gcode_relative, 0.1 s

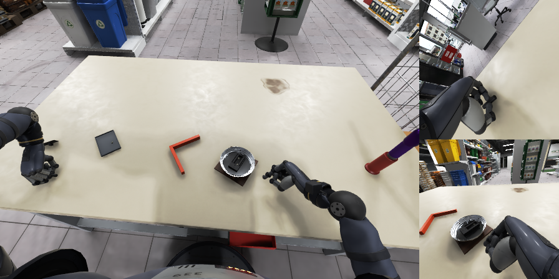R 393 -168 811, 11 68 -73, 99 -7 8, 0, tips 21 44 80, 17 47 124, 6 43 74, -10 40 66, -22 39 59. L 371 595 760, -1 -24 -97, 100 -4 0, 0, tips 18 -37 105, 18 -58 107, 7 -44 67, -10 -40 60, -21 -39 54. Base. Camera 124 5 1357, 60 4 -80, 7 -100 0

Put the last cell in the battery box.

T2 G91 G1 X-0.4 Y0.3 Z6.1
T2 M100 (middle) 0.0 -1.0 0.0
